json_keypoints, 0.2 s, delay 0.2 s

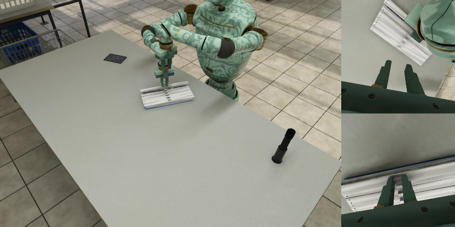R 497 -80 59, 0 0 -100, -89 46 0, 17. L 557 10 253, 0 0 -100, -100 6 0, 30. Base. Camera 1272 824 965, -48 -53 -70, -73 68 -1
{"right": {"points": [496.8, -80.0, 179.3, 513.1, -88.5, 59.3, 480.3, -71.7, 59.4]}, "left": {"points": [556.2, 10.3, 372.5, 531.8, 11.8, 252.4, 581.6, 8.9, 252.6]}, "base": [0.0, 0.0, 0.000]}

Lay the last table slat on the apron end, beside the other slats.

{"right": {"points": [497.2, -79.6, 168.0, 506.6, -84.4, 48.1, 488.9, -75.2, 48.0]}, "left": {"points": [556.1, 10.0, 372.6, 531.7, 11.4, 252.5, 581.5, 8.6, 252.7]}}
